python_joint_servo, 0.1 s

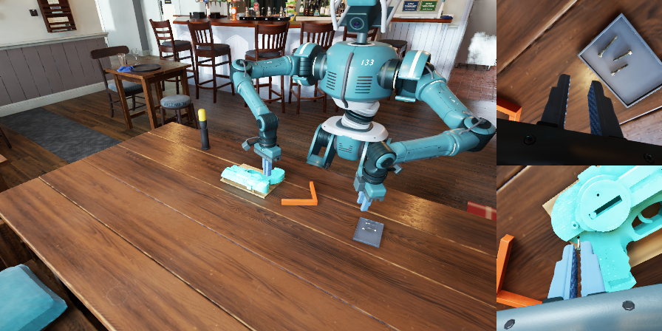R joints 92 33 -114 94 -90 67 81, 471 -149 844, 0 0 -100, -34 -94 0, 6. L joints 65 45 -76 91 -96 88 -7, 457 216 842, -16 -12 -98, 76 62 -20, 22. Torso joints 392. Base. Camera 1279 373 1443, -69 -52 -51, -59 80 -3
right.servo_j([1.607, 0.570, -1.989, 1.642, -1.566, 1.171, 1.408])
right.gripper.move(0.006)
left.servo_j([1.130, 0.789, -1.324, 1.587, -1.683, 1.534, -0.125])
left.gripper.move(0.022)
torso.move(0.392)
base.move(0.000, 0.000, 0.000)

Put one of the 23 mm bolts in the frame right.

right.gripper.move(0.000)
left.servo_j([1.118, 0.832, -1.346, 1.640, -1.745, 1.499, -0.250])
